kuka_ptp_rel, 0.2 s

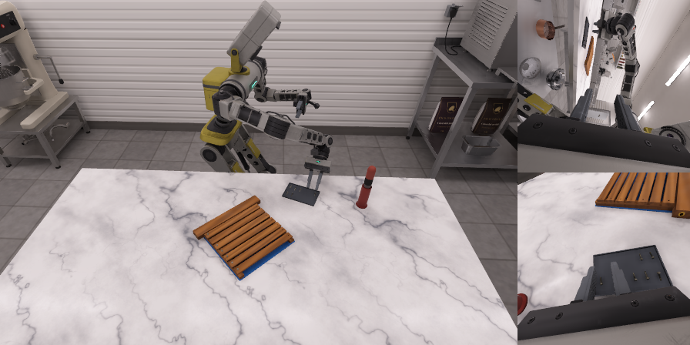R joints 93 26 -124 81 -108 101 150, 487 -317 54, -3 -76 -65, -100 5 -1, 26. L joints -10 33 5 115 122 -81 -166, 310 142 140, 0 -100 1, 0 1 100, 40. Torso joints 343. Base. Camera 584 -1325 987, -25 72 -65, 95 31 -1

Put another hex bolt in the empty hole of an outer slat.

R: PTP_REL {A1 -2.34, A2 -4.26, A3 -0.86, A4 -4.95, A5 -1.42, A6 -0.16, A7 -1.73}
